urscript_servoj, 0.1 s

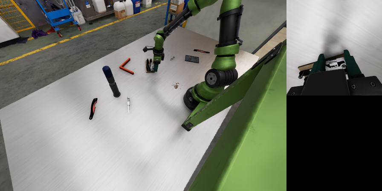R joints 33 32 35 116 -40 46 149, 373 -21 26, 0 1 -100, -63 77 1, 47. Camera 29 451 532, 38 -38 -84, -70 -71 0
servoj([0.5763, 0.5638, 0.6129, 2.0305, -0.6947, 0.8022, 2.5939])
rq_move(127)

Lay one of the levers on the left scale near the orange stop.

servoj([0.5747, 0.5661, 0.6110, 2.0307, -0.6962, 0.7995, 2.5967])
rq_move(86)
